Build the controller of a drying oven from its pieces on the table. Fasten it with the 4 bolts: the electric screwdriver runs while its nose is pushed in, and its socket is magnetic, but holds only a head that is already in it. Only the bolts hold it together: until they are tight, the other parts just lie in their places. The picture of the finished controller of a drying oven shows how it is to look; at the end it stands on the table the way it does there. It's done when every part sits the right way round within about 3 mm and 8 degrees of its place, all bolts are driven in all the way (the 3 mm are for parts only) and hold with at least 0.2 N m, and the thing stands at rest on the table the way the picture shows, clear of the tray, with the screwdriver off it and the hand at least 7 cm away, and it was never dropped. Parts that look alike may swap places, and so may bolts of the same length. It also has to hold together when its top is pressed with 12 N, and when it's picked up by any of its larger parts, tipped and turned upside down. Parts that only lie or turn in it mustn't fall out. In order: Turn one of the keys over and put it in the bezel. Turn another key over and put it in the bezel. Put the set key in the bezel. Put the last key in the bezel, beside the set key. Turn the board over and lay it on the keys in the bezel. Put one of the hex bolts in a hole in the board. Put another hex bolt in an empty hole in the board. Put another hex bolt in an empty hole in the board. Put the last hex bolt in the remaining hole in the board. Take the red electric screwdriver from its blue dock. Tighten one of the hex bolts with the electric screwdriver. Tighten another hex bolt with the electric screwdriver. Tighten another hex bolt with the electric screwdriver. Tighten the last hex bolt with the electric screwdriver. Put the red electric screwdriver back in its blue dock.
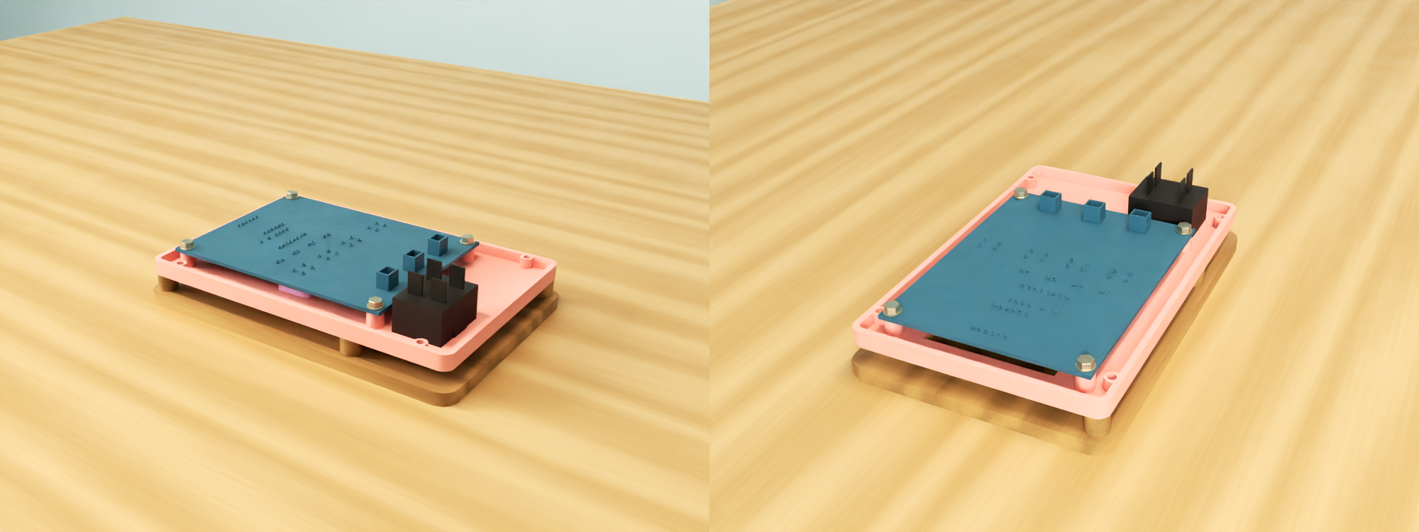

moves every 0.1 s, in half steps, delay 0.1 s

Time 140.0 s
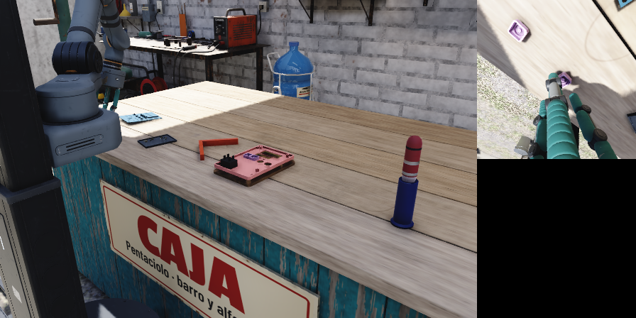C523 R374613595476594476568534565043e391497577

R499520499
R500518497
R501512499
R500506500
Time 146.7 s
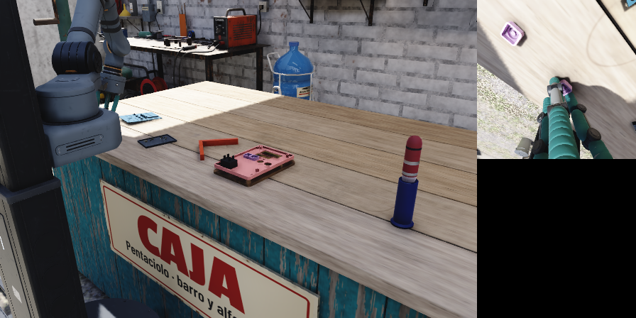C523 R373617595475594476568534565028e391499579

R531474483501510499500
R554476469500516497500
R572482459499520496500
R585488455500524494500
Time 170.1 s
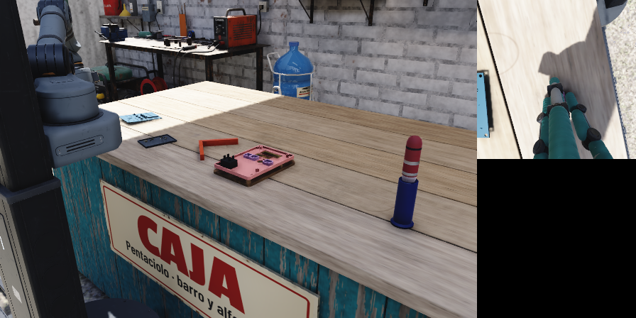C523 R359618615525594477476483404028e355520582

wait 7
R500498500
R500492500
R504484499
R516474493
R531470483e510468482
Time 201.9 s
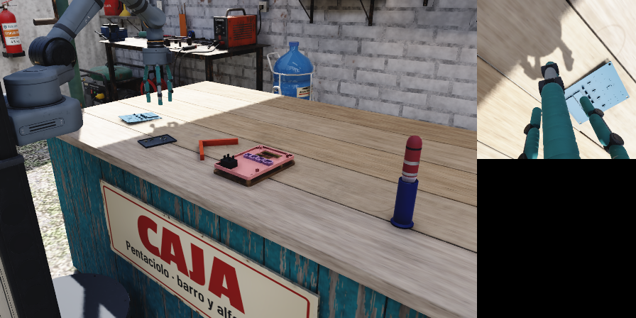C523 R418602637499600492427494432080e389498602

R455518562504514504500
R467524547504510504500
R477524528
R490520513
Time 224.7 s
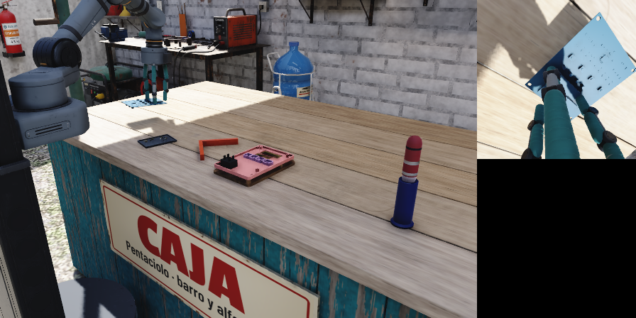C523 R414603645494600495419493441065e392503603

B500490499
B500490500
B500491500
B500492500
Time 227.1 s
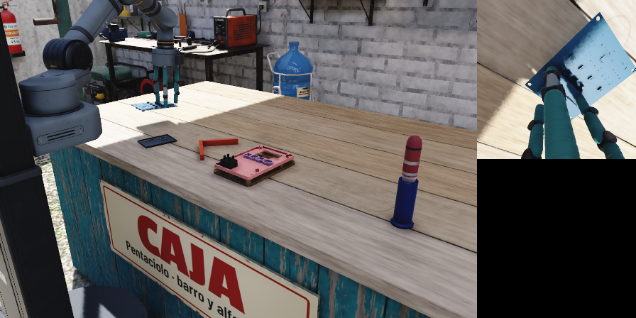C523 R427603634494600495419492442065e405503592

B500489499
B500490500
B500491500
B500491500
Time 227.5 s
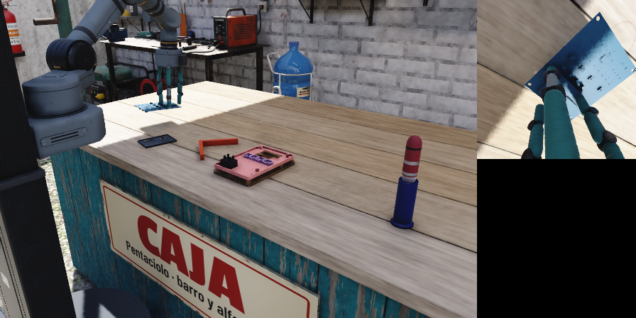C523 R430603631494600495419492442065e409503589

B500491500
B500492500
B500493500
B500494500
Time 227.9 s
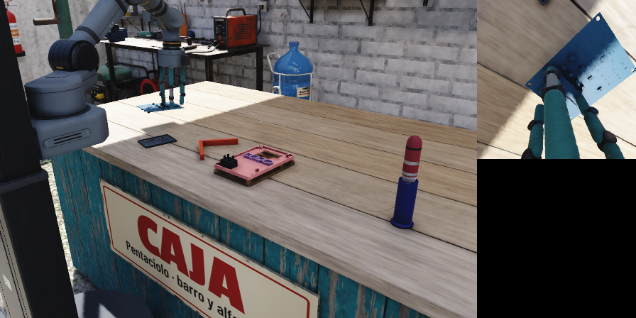C523 R433603628494600495419492442065e412503586

B499495500
B500497500
B501498500
hold
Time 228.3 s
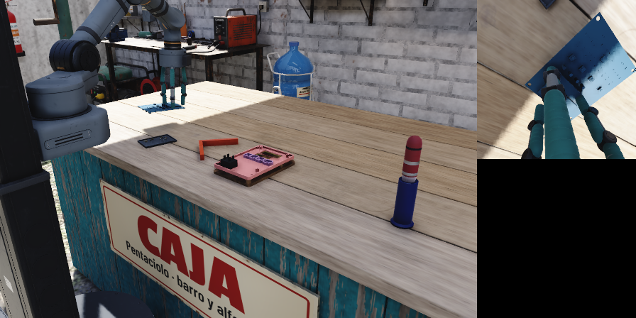C523 R435603627494600496419493442065e413503585

hold
B500498500
B500497500
B500496500
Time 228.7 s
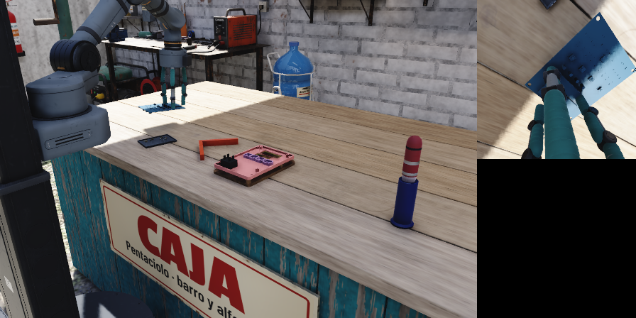C523 R435603627494600495419493442065e413503584

B500495500
B500494500
B499493500
B499492500
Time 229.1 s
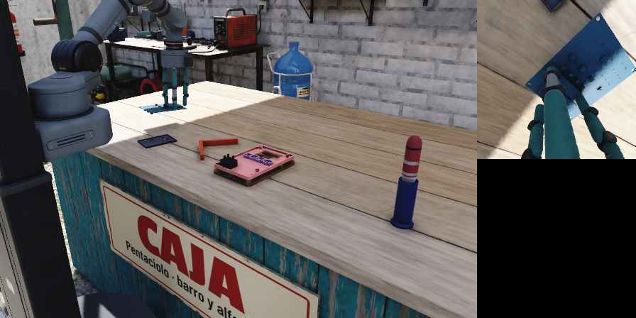C523 R437603625494600495419492442065e415503583

B501491500
B500490500
B499490500
B500490500
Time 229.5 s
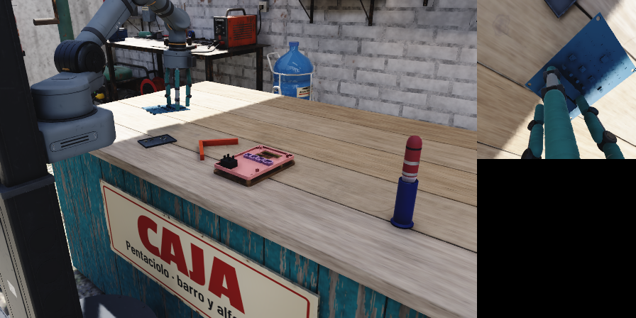C523 R440603622494600495419492442065e418503580

B500490500
B500490499
B500490499
B500490500
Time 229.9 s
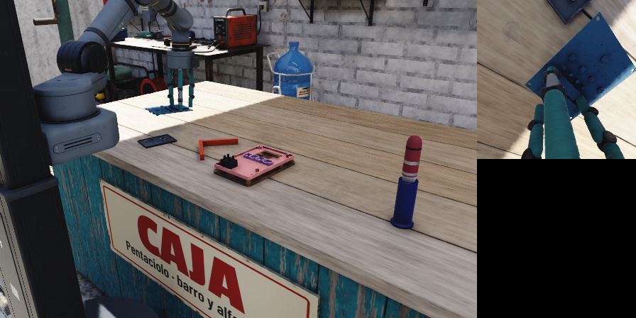C523 R443603619494600495419492442065e421503577

B500490500
B500491500
B500492500
B500493500
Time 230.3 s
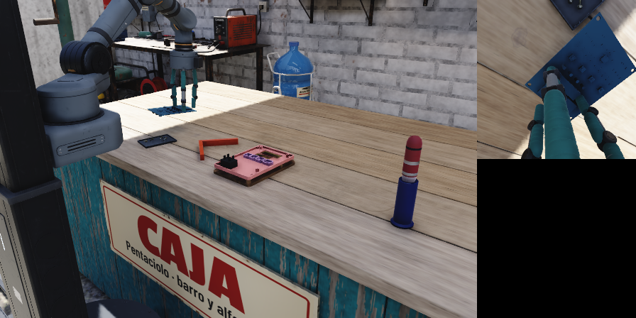C523 R446603616494600495419492442065e425503574

B500493500
B500494500
B500496500
B500497500
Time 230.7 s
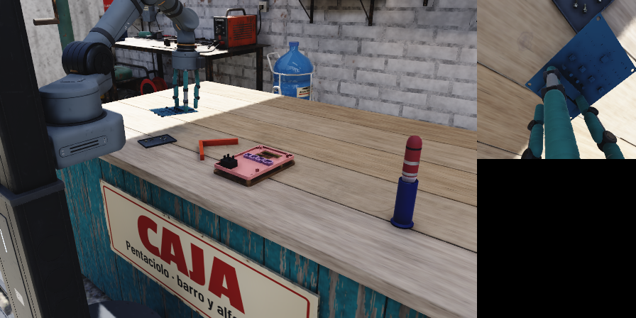C523 R448603614494600495419492442065e427503572

hold
hold
B500499500
B500498500
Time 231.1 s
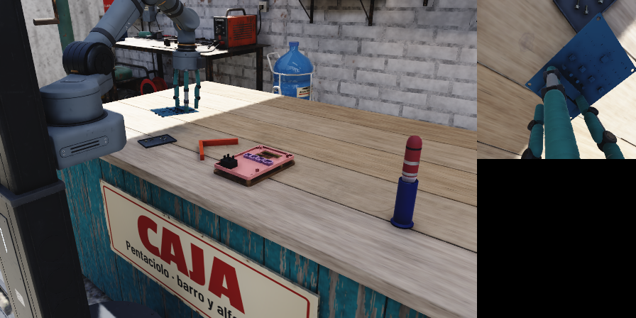C523 R449603614494600495419492442065e427503572

B500497500
B500495500
B500494500
B500493500
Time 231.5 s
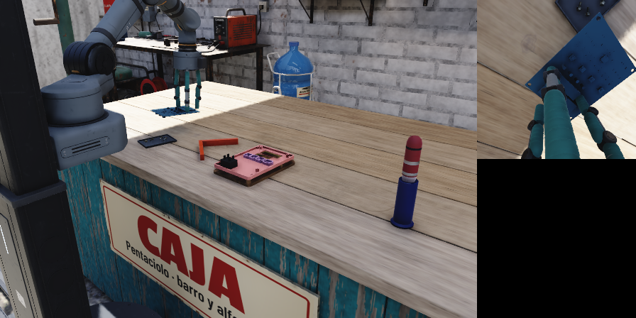C523 R450603613494600495419493442065e428503571

B500493500
B500492500
B500491500
B500490500
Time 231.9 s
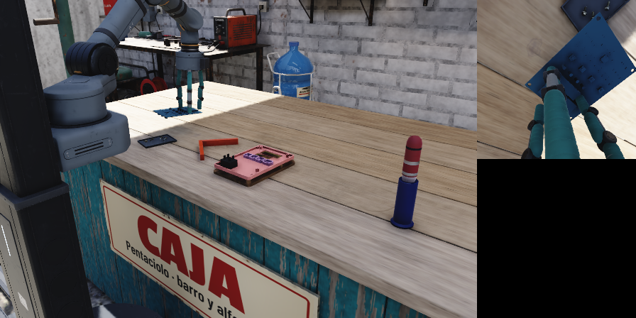C523 R452603611494600495419492442065e431503569

B499489500
B499489500
B501490499
B501490499
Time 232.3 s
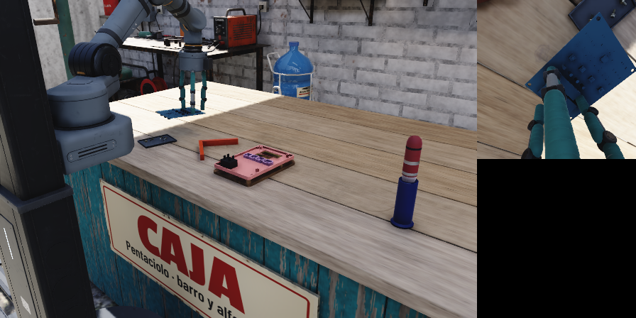C523 R456603607494600495419493442065e434503566

B499490500
B499490500
B500491500
B500492500
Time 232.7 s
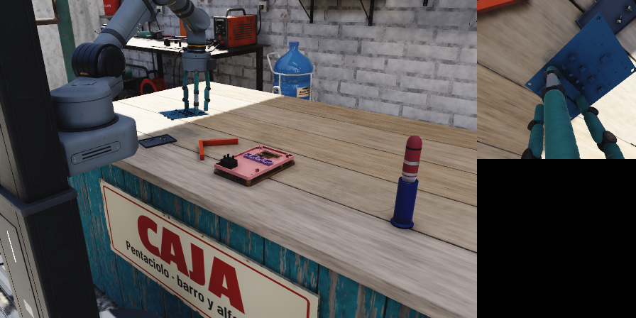C523 R459603604494600495419493442065e437503563

B500492500
B500493500
B500494500
B500495500
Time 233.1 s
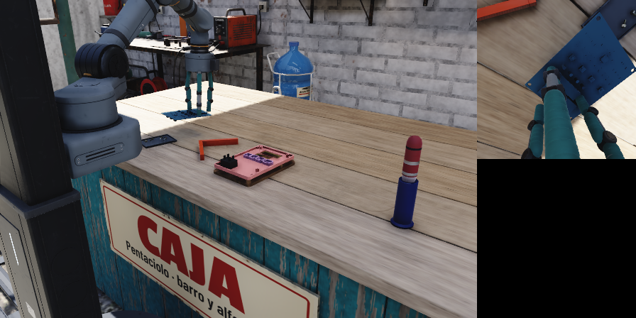C523 R462603602494600495419493442065e440503560

B500497500
B500498500
hold
B500496500
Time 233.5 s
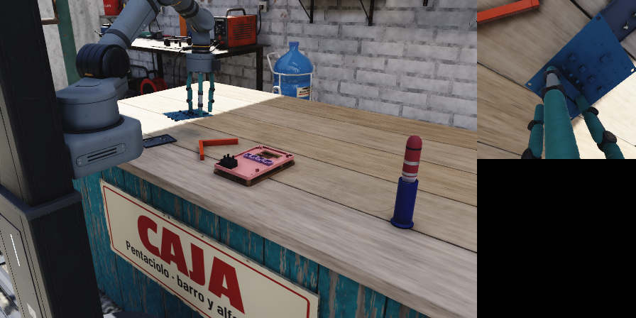C523 R463603601494600495419492442065e441503559

B500490500
B500480500
R503500497501500501500 B500471499
B500463499
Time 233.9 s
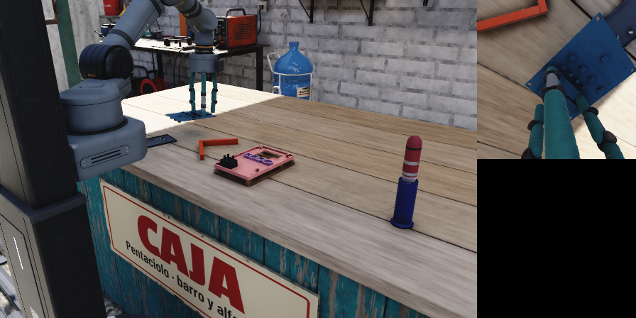C523 R467603598494600495419493442065e444503556

B500456500
R500498500 B499449500
B499444499
B500439499
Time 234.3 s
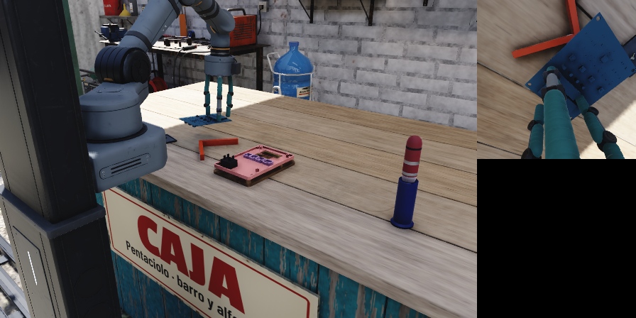C523 R482603584494600495419492442065e459502543

B500436499
B500432499
B500431499
B500430500
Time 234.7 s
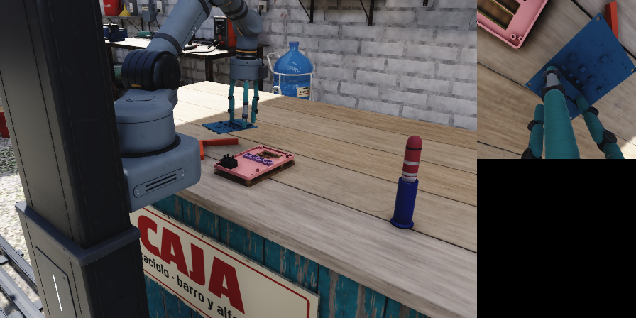C523 R504603564494600496419492442065e480502525

B500432500
B500434499
B500437499
B500440499
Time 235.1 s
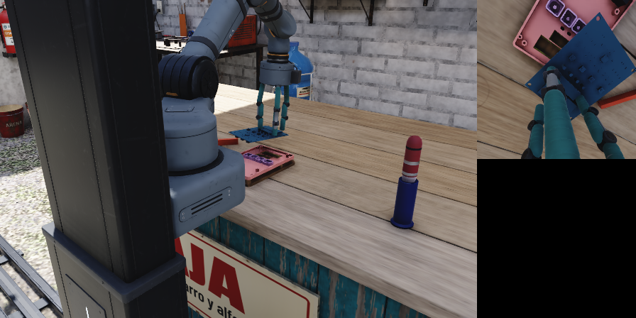C523 R527603544494600496419492442065e502502504

B500447499
B500453499
B500459500
B500467500
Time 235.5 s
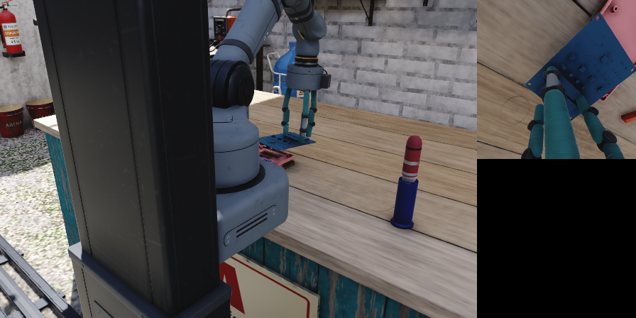C523 R542603530494600496418492443065e521502488

B500476500
B500484500
hold
hold
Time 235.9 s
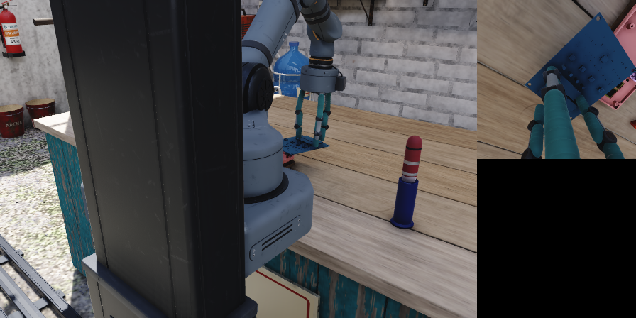C523 R551603522494600496419492443065e529502480

hold
hold
hold
hold
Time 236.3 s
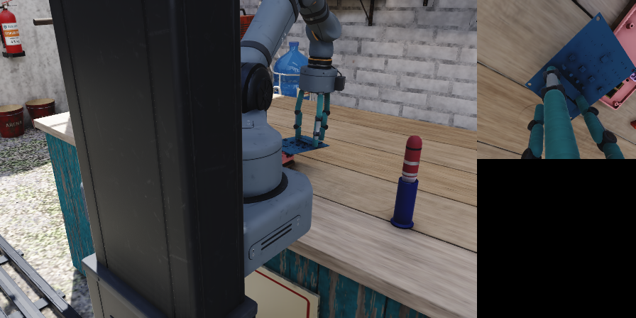C523 R551603523494600496419492443065e529502480

hold
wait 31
R499500499
R493500490
R483500477500502503500
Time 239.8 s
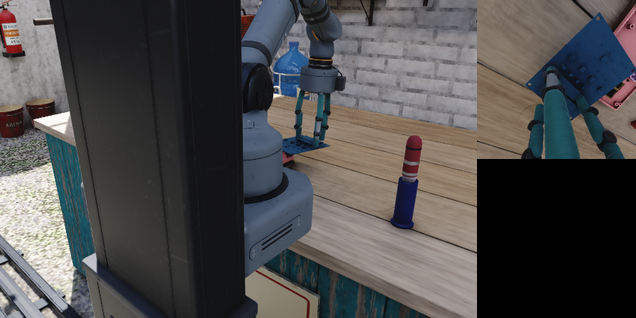C523 R551603522494600496419492443065e529502480

R468498456500504508500
R458496438500506511500
R453496425499506513500
R451498416499508513500
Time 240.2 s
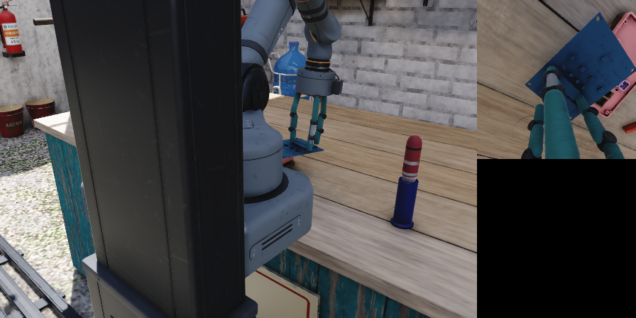C523 R544603514489599497417489445065e526497475

R456500414500508514500
R462498411500510514500
R469498409501510516500
R475498407503510514500
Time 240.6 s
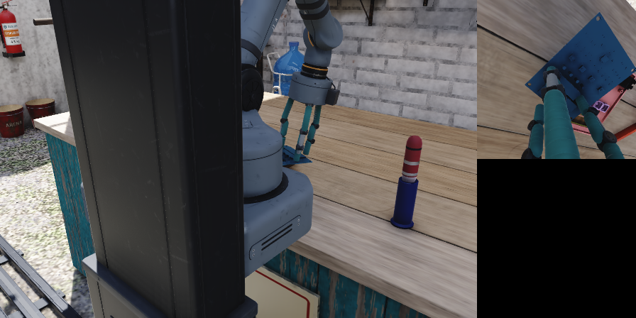C523 R535602495480598499415482450065e523489463

R485496405506510514500
R495492404507512513500
R504494405510514513500
R513498408511514511500e526494438
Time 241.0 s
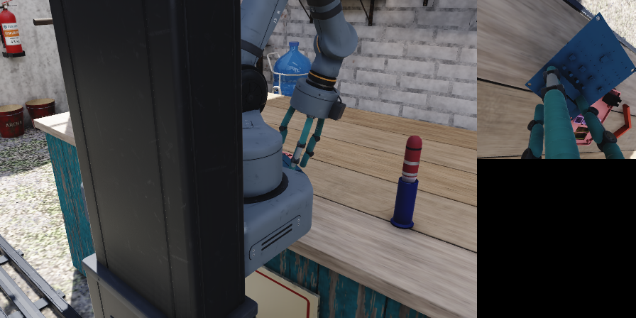C523 R531602475471595507413477456065e525483450

R523500410514514509500e524504434
R528500410516514507500e528510429
R540498412520514506500e537514424
R548498418523516506500
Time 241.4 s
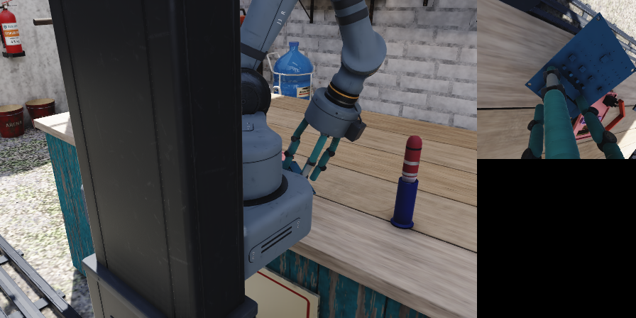C523 R535601455467592523410477463065e530483434

R557500421527516504500e568522412
R564500422530516501500e578528400
R571500429531518500500e578536394
R579500435534518500500e578544388
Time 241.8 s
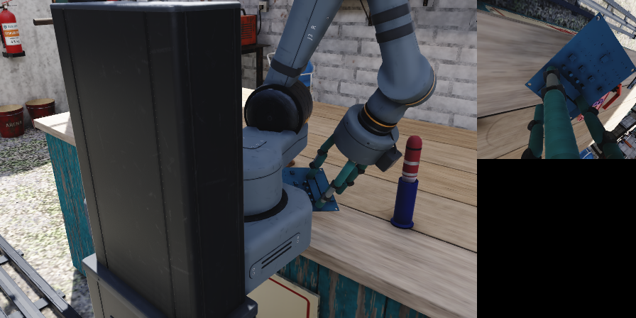C523 R544601440469585542407481470065e543487416

R585500441535518499500e574554390
R589500451537518497500e571560395
R595500459535518496500e569564403
R598502468534516494500e564568417
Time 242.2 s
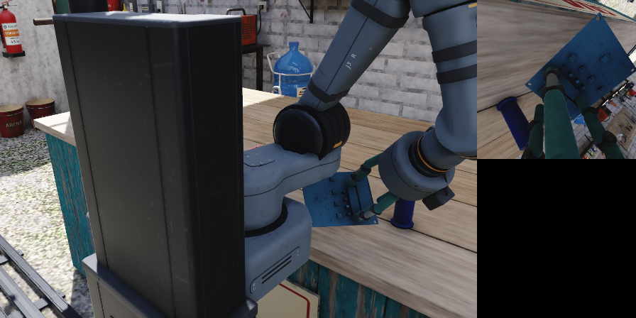C523 R564601425478569569403489479065e560498392

R599504478533516496500
R599508486531514494500e560574441
R593512492528514494500
R579514500521512496500
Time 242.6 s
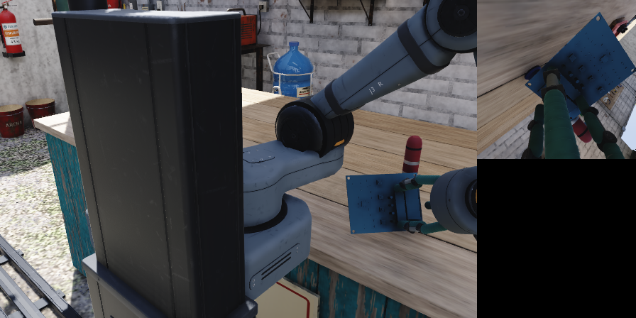C523 R586601419487549586401496488065e574513376

R557518509514510497500e533552487
R537522517510506499500
R516526524504504499500
R501524521
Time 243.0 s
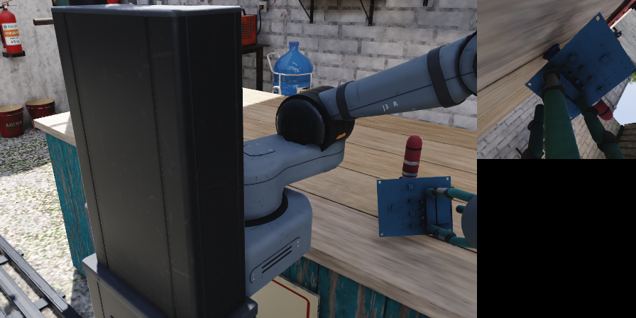C523 R598605421494537593400499493065e582525371

R496516516
R499510510
hold
R499502501
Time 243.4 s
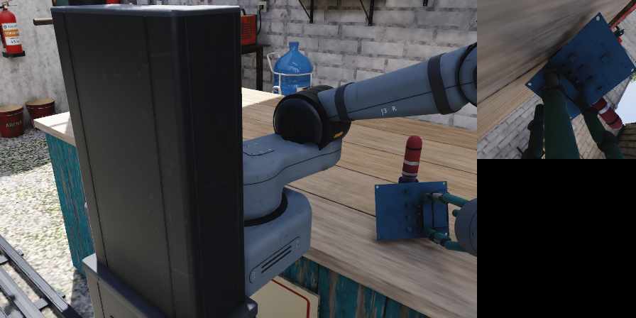C523 R599609424495537593400500494065e583528372

hold
hold
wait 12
R500500503
R500502506
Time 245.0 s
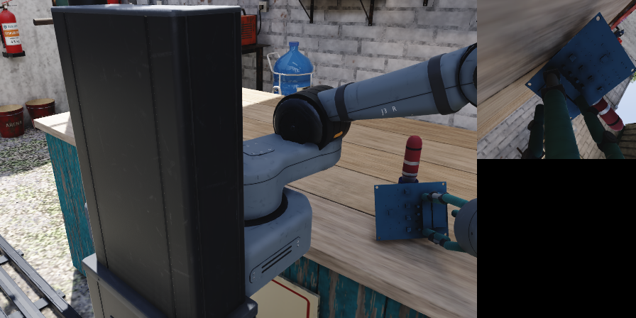C523 R598609424495538592400500494065e583528373

R500506508
R501508513500500503500
R500508514
R500508511
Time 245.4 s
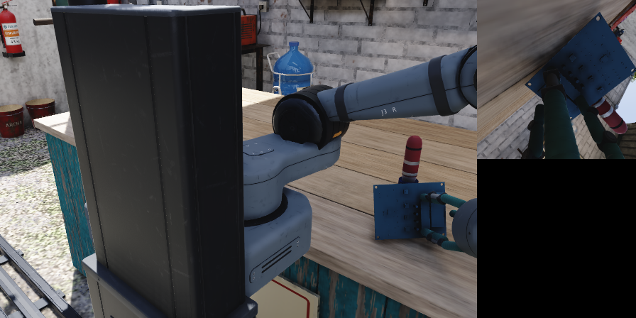C523 R599610426494537593400499494065e584529374

R499508504
R499508501
hold
R500502503499500501515
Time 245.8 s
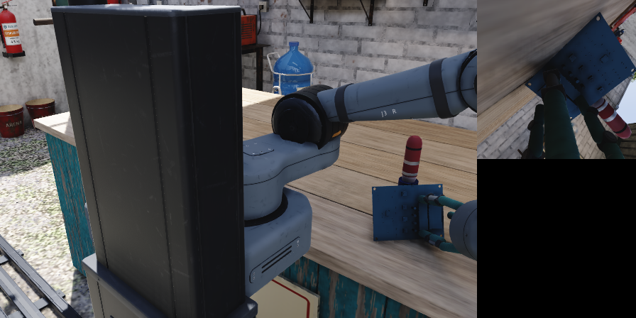C523 R598612428494537593400499494065e584530374

hold
R501502501
hold
hold
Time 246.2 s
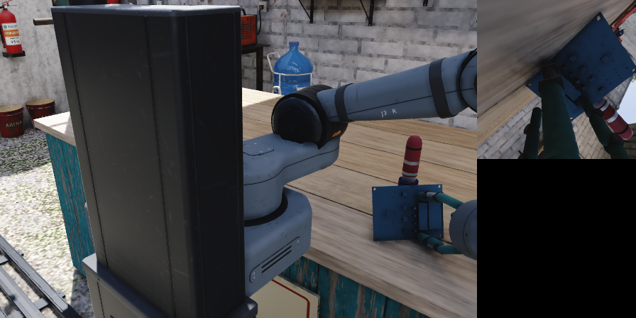C523 R598612428494538592400498494079e584530375

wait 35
R499500499
R500496494
R500492489
R501488479
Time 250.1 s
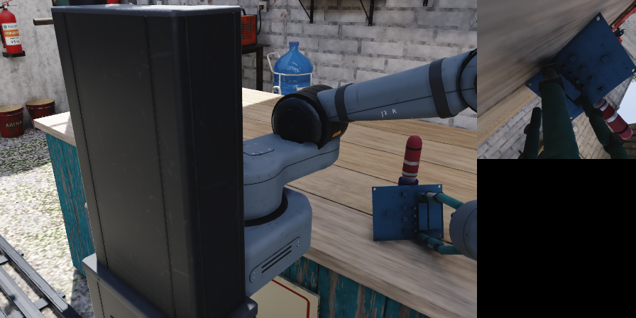C523 R598612427494538592400498494080e584530374

R501484470
R499474462497498500500
R493464459492496497460
R485446467484492496460
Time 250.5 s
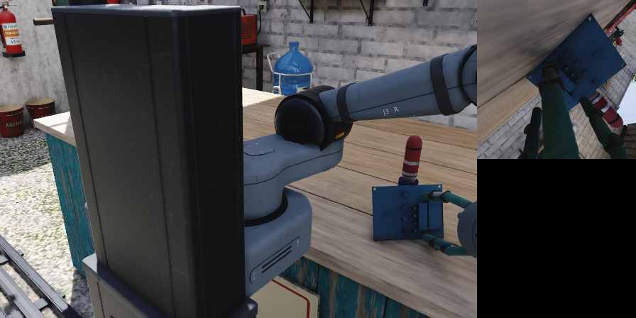C523 R598608421493539592400498494080e583527371

R473432476479488496460
R467424487473486496460
R466418491469484494460
R467414490466482494466
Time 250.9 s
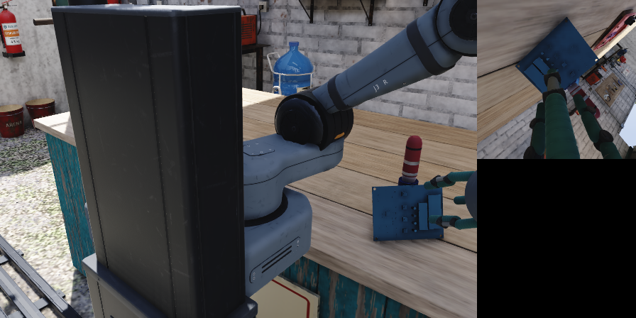C523 R594597415490551585401500488057e574509378

R467414490463478494500
R463412494459474496500
R460414500458472497500
R463420503458468497500
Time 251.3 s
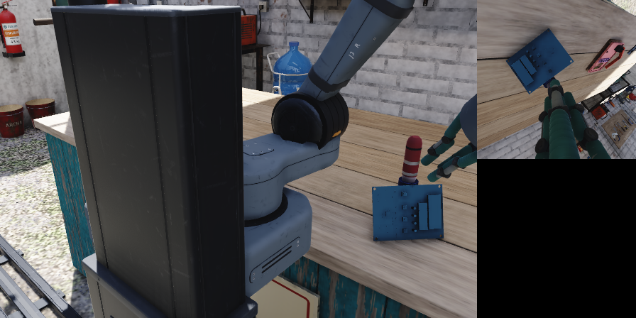C523 R587578413483573566403500475021e557492398

R467428504456466498500
R472436506456464498500
R472444508456464501500
R473454510458462503500
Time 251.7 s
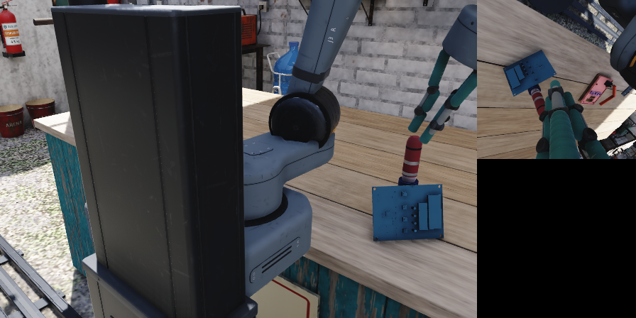C523 R579559413474593527413490452018e543485414

R476464513456460504500
R475476517458460506500
R475484520459460507500
R477494523458460508500
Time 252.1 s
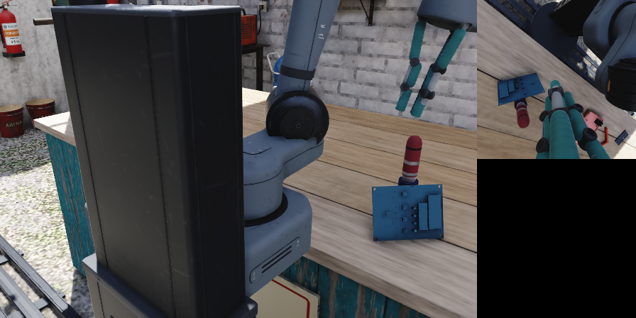C523 R573551416471595488429470437018e536485423

R479506527459460510500
R480522531460460511500
R483534537460460511500
R489548540463462511500
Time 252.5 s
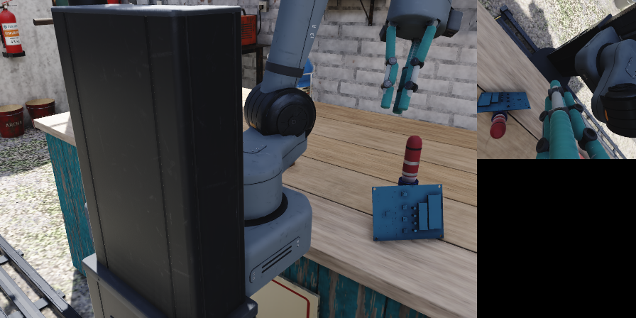C523 R569551420473585455449448432018e534486434

R493560541466464511500
R496570541469466511500
R497576542475470511500
R501582544479474510500
